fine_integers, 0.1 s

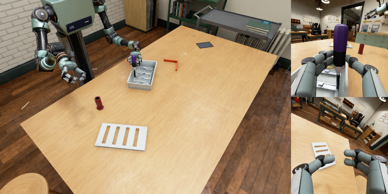R 701 -400 326, 92 -14 -36, 6 -87 49, 20, tips 0 -19 129, 12 18 131, -12 18 131. L 617 80 139, 61 -79 -4, -79 -61 0, 24, tips 0 21 146, 12 -21 147, -12 -21 146. Base. Camera 1375 -667 877, -45 52 -72, 76 65 -1
70052,-40003,32588,22658,4572,14913,1952,0,-1907,12902,1152,1757,13078,-1152,1751,13080,61699,8018,13895,17121,-8351,16472,2414,0,2057,14551,1152,-2063,14659,-1151,-2071,14593,0,0,0

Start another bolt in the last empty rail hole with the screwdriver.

70090,-40005,32558,22646,4580,14909,1947,0,-1842,12901,1151,1725,13073,-1152,1721,13075,61721,8045,13297,17133,-8344,16443,956,0,-330,13506,1151,-176,13886,-1152,-363,13986,12,19,0
